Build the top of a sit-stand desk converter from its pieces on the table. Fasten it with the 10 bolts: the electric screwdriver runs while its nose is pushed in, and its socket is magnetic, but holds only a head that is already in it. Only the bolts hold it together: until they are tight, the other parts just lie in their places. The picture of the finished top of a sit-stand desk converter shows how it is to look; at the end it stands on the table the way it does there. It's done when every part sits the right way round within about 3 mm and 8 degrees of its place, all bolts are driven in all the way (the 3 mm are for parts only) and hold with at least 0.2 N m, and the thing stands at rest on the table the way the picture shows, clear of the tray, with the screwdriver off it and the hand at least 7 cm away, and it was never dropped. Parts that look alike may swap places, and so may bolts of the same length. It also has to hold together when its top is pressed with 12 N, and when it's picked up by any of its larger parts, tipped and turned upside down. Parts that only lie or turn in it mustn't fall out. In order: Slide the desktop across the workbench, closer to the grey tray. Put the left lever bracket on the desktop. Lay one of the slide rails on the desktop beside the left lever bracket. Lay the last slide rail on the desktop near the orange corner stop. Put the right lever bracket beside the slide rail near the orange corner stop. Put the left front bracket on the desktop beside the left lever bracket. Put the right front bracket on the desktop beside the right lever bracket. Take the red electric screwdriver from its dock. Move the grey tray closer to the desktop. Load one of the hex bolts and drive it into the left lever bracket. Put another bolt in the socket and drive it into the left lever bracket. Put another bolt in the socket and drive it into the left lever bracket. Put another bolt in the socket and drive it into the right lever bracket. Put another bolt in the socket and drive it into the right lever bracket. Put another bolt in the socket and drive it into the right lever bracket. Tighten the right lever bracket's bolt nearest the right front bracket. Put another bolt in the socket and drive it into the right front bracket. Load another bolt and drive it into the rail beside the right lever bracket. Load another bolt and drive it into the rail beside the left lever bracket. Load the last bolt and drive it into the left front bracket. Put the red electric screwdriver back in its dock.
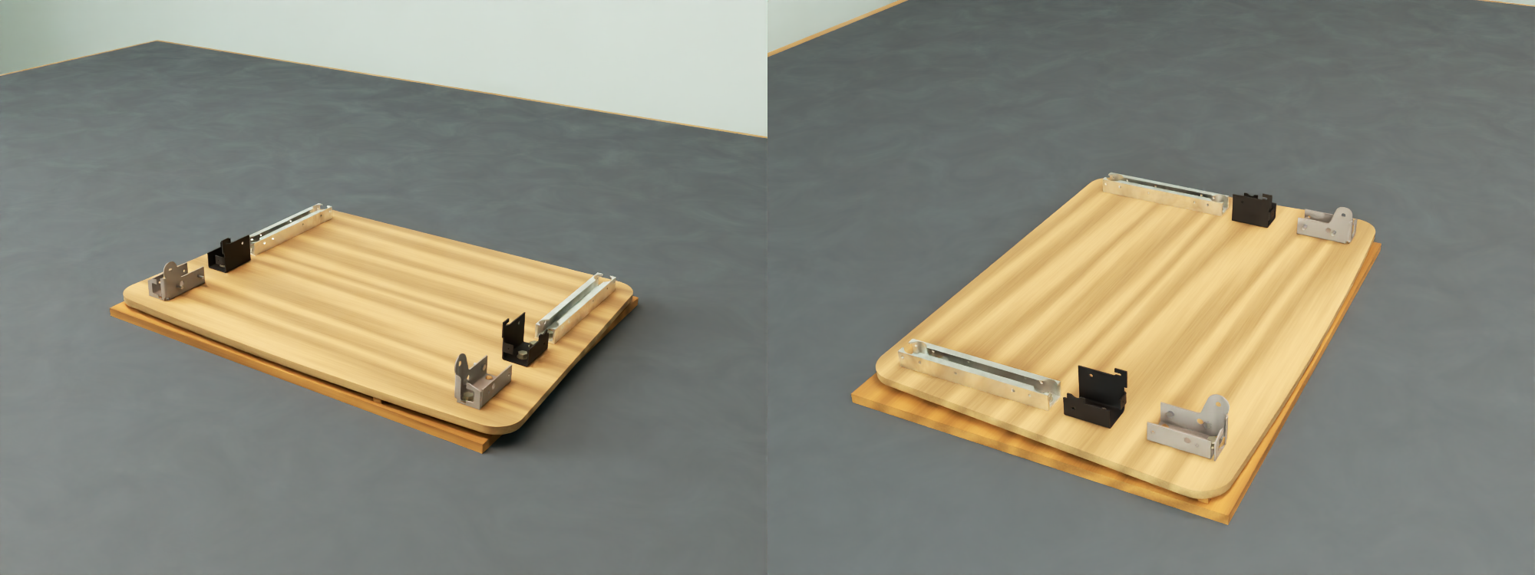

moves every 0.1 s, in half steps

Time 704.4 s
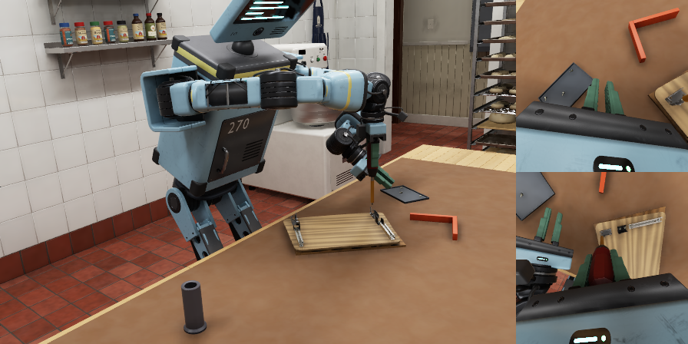C517 R582601599500600500504500400030e513537565 L604626626570568479442537427008e606558694

L535518564528498540500
L533522562523506549500
L532520561520508552500
L532518561518510553500e491466572
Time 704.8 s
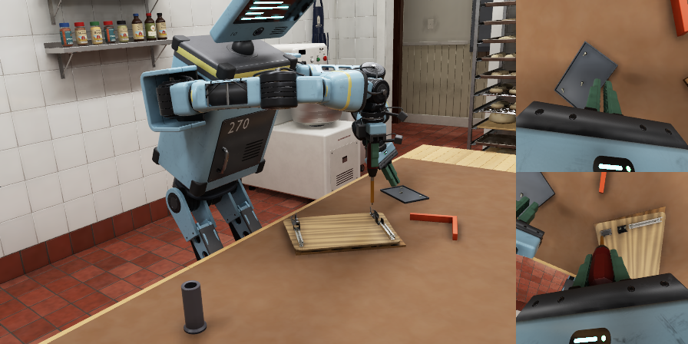C517 R582601599500600500504500400030e513537565 L612631640540591491428525436008e606550712

L527520560516510554500
L524520557513510551500
L518520547509508541500
L511518534507506529500
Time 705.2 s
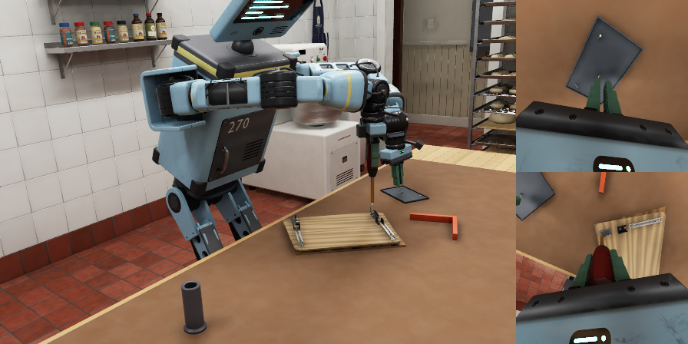C517 R582601599500600500504500400030e512537565 L617635652506600498419504442008e604547721

R500498500 L503516520505504519500
L502512510
L500506504503502501500
hold
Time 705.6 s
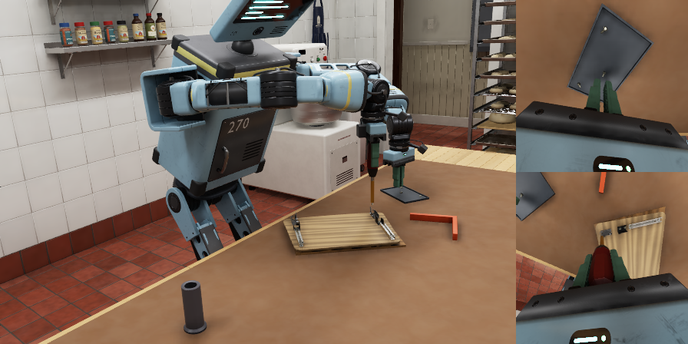C517 R582601599500600500504500400030e513537565 L618637654500600500417500444008e604548722

hold
hold
hold
hold
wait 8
